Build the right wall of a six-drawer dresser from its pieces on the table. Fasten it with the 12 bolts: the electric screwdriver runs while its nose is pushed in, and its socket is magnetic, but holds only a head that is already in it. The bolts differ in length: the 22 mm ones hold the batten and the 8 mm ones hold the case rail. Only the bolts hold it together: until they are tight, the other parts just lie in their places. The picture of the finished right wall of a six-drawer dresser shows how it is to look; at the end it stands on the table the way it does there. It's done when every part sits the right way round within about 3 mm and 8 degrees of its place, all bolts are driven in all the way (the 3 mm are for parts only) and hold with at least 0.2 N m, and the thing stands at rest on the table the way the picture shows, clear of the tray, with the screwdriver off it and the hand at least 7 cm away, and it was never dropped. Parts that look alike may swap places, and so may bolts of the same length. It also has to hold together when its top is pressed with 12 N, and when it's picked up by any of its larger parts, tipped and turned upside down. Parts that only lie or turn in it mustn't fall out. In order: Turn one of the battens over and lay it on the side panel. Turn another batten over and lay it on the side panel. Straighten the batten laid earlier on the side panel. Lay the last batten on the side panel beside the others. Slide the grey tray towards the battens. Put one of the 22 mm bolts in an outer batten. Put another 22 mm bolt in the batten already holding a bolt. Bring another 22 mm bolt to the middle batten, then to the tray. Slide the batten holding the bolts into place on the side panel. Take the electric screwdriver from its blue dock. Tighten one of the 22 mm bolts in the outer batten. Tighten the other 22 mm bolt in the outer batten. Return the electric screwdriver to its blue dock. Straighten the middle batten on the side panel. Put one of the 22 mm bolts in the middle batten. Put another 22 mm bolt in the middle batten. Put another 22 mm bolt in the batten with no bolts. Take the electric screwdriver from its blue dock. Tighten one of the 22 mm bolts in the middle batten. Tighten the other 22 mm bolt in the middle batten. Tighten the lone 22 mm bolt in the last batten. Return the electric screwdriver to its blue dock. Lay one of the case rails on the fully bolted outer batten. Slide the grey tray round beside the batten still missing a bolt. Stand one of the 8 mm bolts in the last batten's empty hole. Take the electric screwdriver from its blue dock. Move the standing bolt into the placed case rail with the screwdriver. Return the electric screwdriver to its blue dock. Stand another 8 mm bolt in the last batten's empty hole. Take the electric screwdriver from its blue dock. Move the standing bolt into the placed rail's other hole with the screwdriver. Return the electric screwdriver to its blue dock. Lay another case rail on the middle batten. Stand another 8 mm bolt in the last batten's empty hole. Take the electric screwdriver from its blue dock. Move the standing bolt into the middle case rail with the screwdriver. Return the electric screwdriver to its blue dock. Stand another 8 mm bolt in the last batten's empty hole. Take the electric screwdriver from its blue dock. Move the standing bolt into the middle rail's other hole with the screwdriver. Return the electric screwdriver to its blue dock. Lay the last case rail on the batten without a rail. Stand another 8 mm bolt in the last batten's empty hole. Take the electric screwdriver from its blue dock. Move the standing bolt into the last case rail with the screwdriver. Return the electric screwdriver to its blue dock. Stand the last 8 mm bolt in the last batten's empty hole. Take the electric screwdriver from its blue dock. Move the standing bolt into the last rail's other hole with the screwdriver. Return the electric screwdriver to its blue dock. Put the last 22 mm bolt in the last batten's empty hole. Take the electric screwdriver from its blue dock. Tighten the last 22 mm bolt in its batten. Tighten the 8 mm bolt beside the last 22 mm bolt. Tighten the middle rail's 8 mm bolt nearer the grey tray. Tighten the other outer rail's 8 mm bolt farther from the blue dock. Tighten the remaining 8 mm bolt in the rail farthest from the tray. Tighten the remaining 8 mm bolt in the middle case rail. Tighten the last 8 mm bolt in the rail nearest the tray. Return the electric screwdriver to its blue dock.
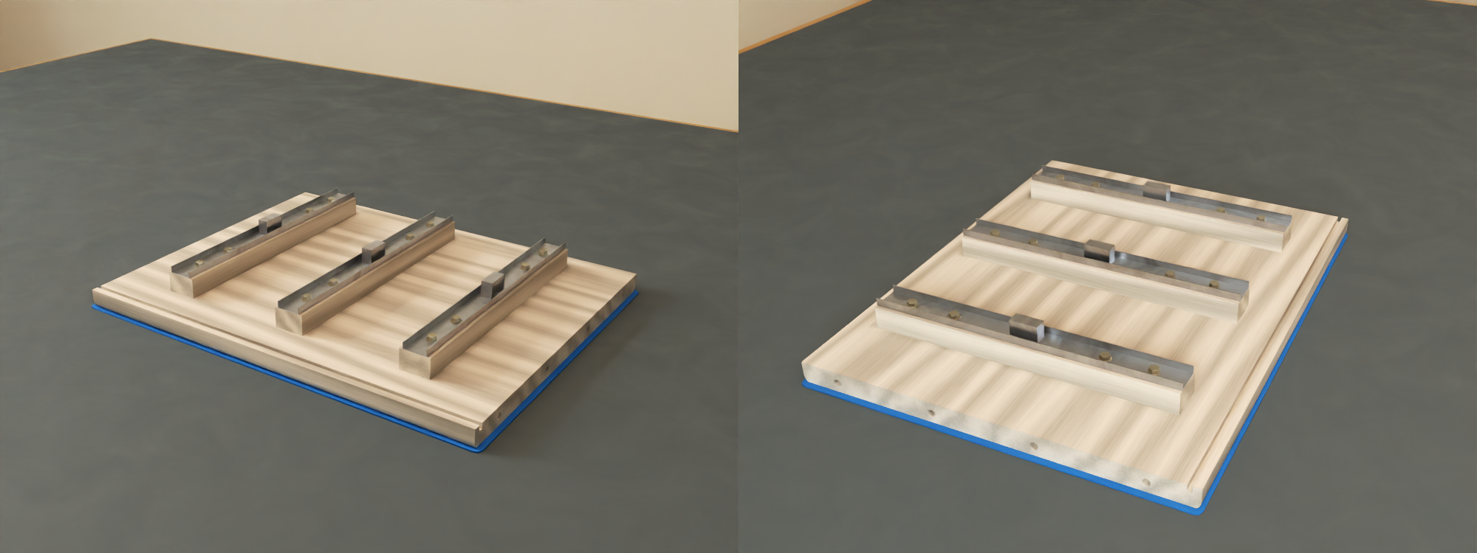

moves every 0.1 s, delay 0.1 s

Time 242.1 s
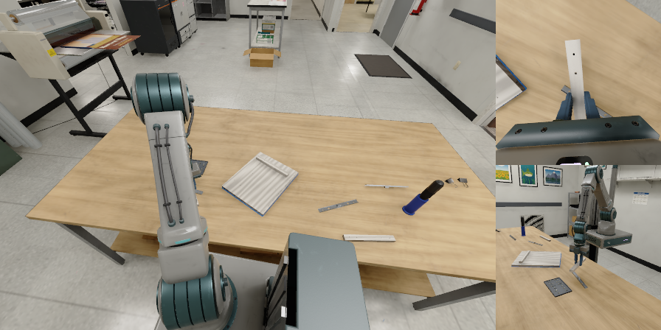C546 R440681386501600500409500458020e461549342 E420547

R554498517500491500500
R553497516500491500500
R555496516500490500500
R556496517500490500500
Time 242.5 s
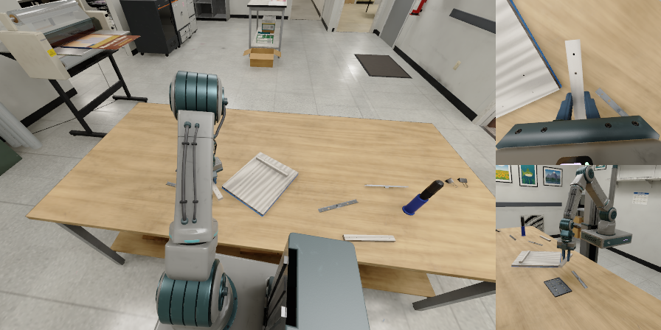C546 R462680393500600500416500446020e477550343 E420547

R555496517500491500500
R554496516500491500500
R554497516501490500500
R555498517501490499500
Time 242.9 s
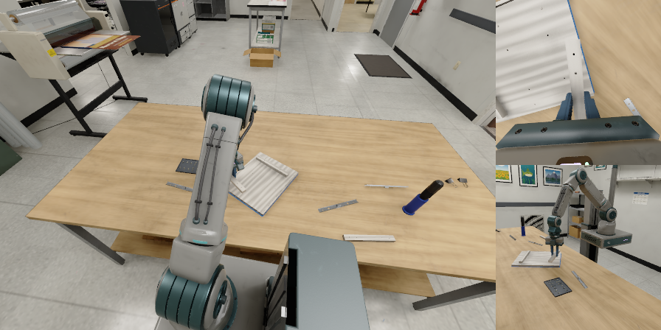C546 R484679400500600500424500435020e492553343 E420547

R555499517500491499500
R554498518500491500500
R549502515500492500500
R541506512500493500500e527518501
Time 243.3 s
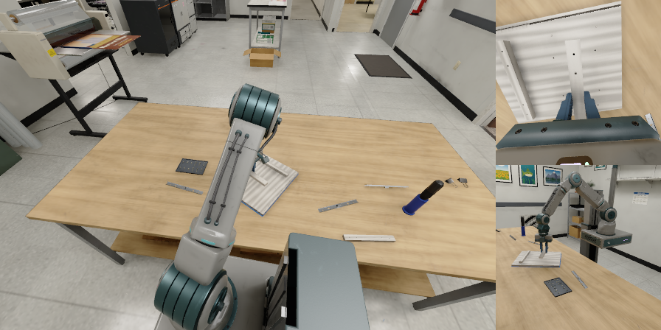C546 R503678406500600500432500427020e502557343 E420547

R527512508500495500500
R517515505
R506514502501499499500
R501510501
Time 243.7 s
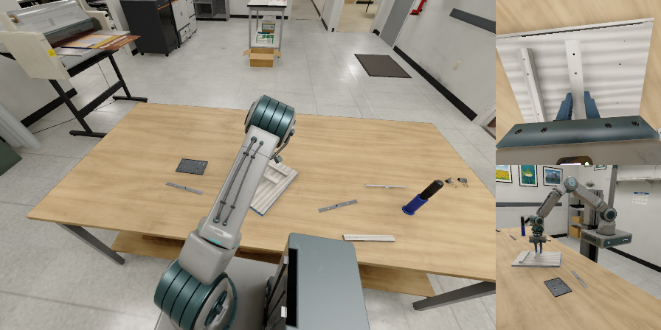C546 R513684409500600500437500423020e511565345 E420547

R499506500
hold
hold
hold
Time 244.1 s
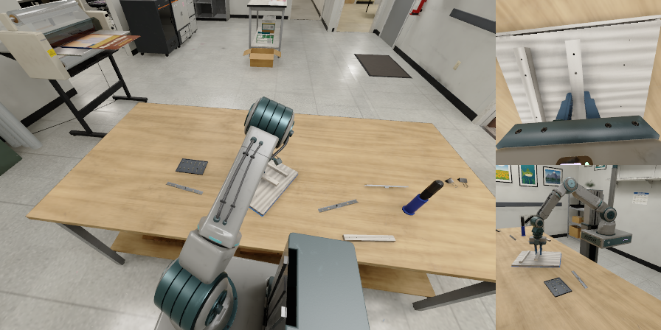C546 R513686409501600500437500423020e510566346 E420547

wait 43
R500502499
R500504499500499501500
R500505499
R500505500
R500505500
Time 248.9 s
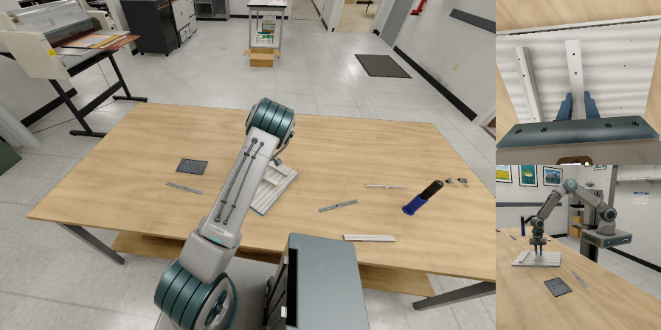C546 R513687409500600500437500422020e511567346 E420547

R500504500
R500504500
R499504500
R499504500
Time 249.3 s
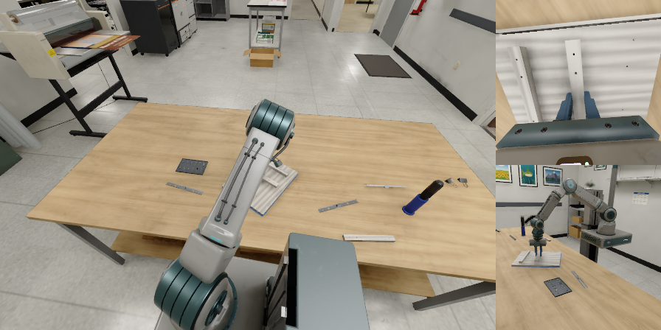C546 R513689409500600500437500422020e511568347 E420547

hold
R500502500
R500502500
R500503500
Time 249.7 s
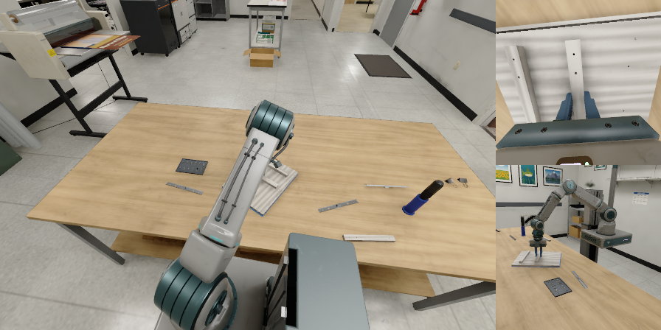C546 R513690409500600500437500422020e511569347 E420547

R500503500
hold
R500502500
R500502500
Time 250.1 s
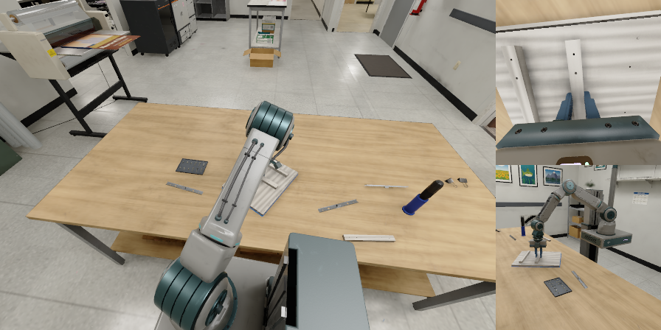C546 R513691409500600500437500422020e511569347 E420547

R500503500500499500500
R500503500
R500500500500500500500
hold
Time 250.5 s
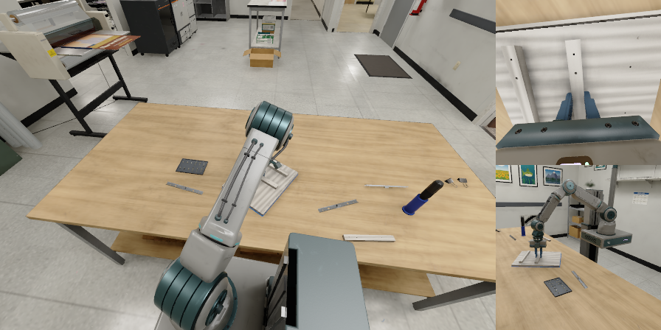C546 R513691409500600500437500422020e511570348 E420547

hold
hold
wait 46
R500500500500500500519
hold
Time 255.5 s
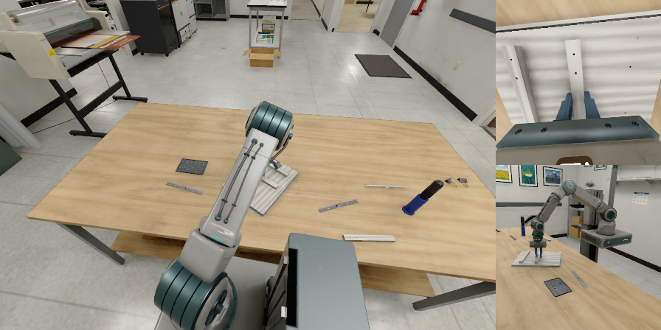C546 R513691409500600500437500422021e511569348 E420547

hold
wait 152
R500498500
R500495500
R501489500
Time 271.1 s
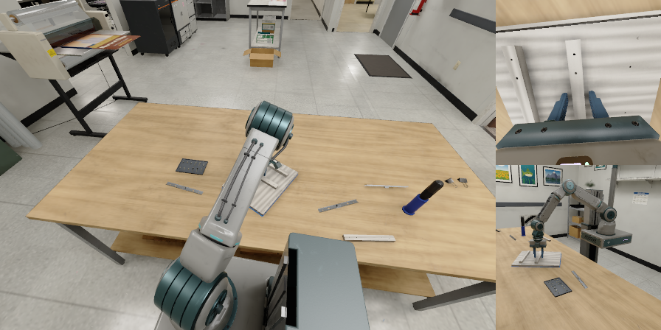C546 R513691409500600500437500422039e511569347 E420547

R501484501
R504481505
R509481511
R518483520
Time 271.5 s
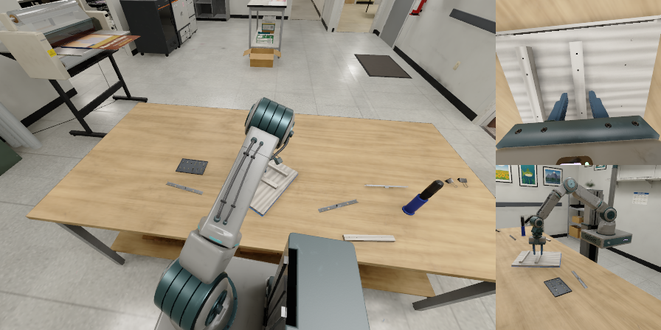C546 R515684411500600500437500422039e511566346 E420547

R525488528
R527493532500500500505
R525498532
R520500525500500500497
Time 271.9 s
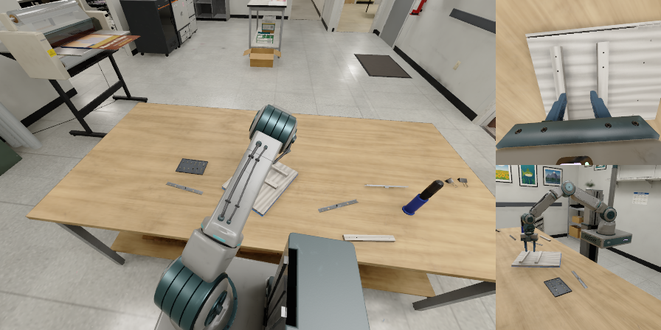C546 R525680423500600500437500422044e514575349 E420547

R513503516
R506502509
R502501503
hold
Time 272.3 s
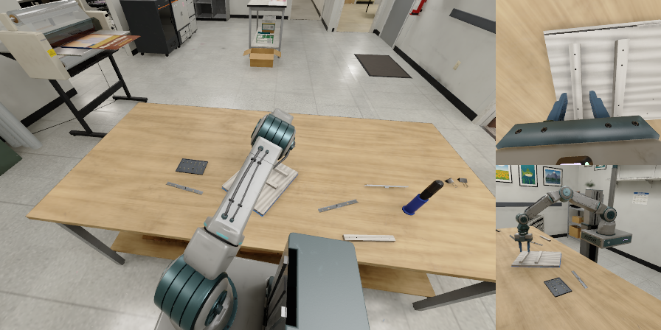C546 R528681428500600499437499422042e514581351 E420547

hold
R500500500
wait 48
R500502500
R500504501500501500500
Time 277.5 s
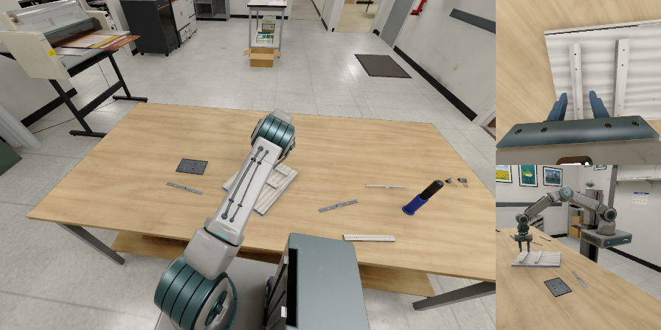C546 R528681428500600500437500422042e514581352 E420547

R501508501500502500500
R501511501500503500500
R501514501
R500515501500502500500
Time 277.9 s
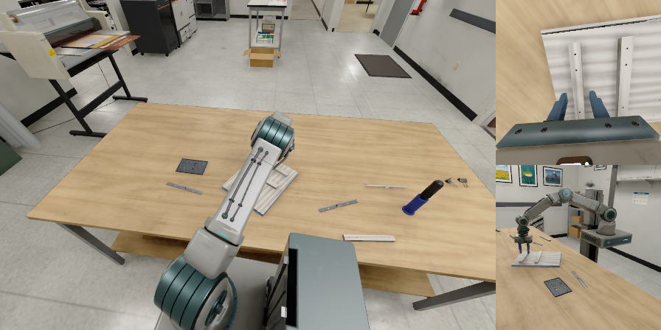C546 R529684428500600500435500424042e514583352 E420547

R500514500
R500511500
R500508499
R499506500
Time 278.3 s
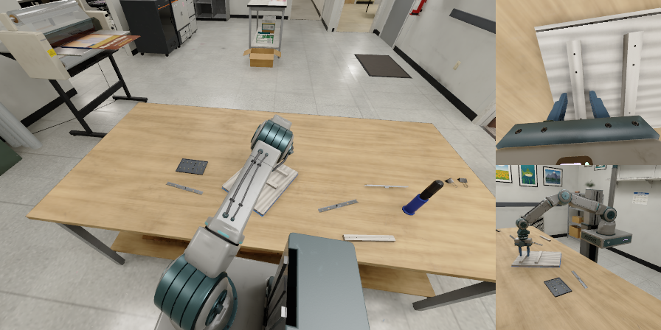C546 R529690428500600499434499425042e514587354 E420547

R499503500
hold
hold
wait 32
R500500500500500500460
